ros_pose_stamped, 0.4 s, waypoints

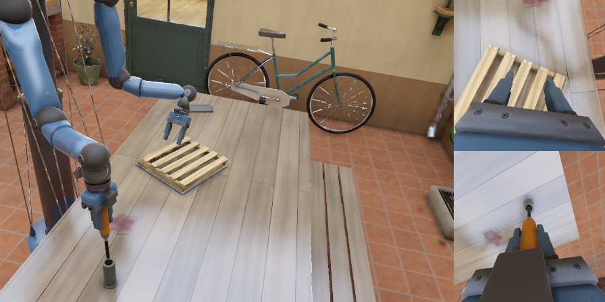R 572 -426 268, 7 -3 -100, 0 -100 3, 30. L 418 211 177, 0 -56 -83, -100 0 0, 60. Base. Camera 1155 -1040 1065, -29 79 -54, 90 41 12
right_pose: {position: {x: 0.5719, y: -0.4260, z: 0.2680}, orientation: {x: 0.999, y: 0.000, z: 0.034, w: 0.014}}
right_gripper: {position: 0.0300}
left_pose: {position: {x: 0.4182, y: 0.2109, z: 0.1774}, orientation: {x: 0.676, y: -0.675, z: 0.209, w: 0.210}}
left_gripper: {position: 0.0596}
base: {forward: 0.0000, left: 0.0000, turn_left: 0.000}

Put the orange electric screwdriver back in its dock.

right_pose: {position: {x: 0.5745, y: -0.4277, z: 0.2537}, orientation: {x: 1.000, y: 0.000, z: 0.023, w: 0.007}}
right_gripper: {position: 0.0008}
left_pose: {position: {x: 0.4179, y: 0.2111, z: 0.1775}, orientation: {x: 0.676, y: -0.675, z: 0.209, w: 0.210}}
base: {forward: 0.0000, left: -0.0001, turn_left: 0.000}
